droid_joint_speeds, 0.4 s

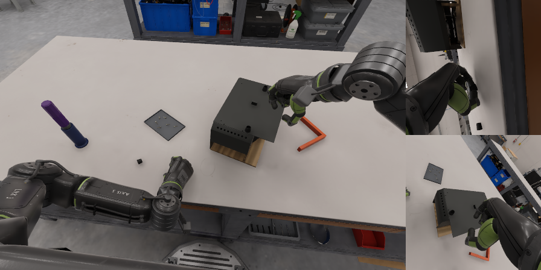R joints 65 51 -51 124 64 -82 34, 451 -152 241, 3 1 -100, 87 49 3, 15, tips 17 26 106, 17 67 108, 6 44 74, -10 40 66, -21 39 59. L joints 43 37 -101 123 -24 -93 38, 384 142 8, 53 57 -62, -75 67 -3, 4, tips 17 -33 106, 18 -59 108, 6 -45 63, -10 -43 56, -22 -42 51. Torso joints 397. Base. Head 6 53. Camera 96 7 598, 60 6 -80, 11 -99 0

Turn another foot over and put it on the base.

[0.00, 0.00, 0.00, 0.00, 0.00, 0.00, 0.00, 0.84, 0.000, 0.000, 0.000, 0.000, 0.000, 0.000, 0.000, 0.000, 0.000, 0.000, 0.000, 0.000, 0.000, 0.000, 0.000, -0.01, 0.00, -0.01, -0.02, -0.02, 0.01, 0.01, 0.91, 0.002, 0.018, 0.004, -0.003, -0.024, 0.005, 0.000, 0.000, 0.000, 0.000, 0.000, 0.000, 0.000, 0.000, 0.000, 0.000, 0.000, 0.000, 0.000, 0.00, 0.00]
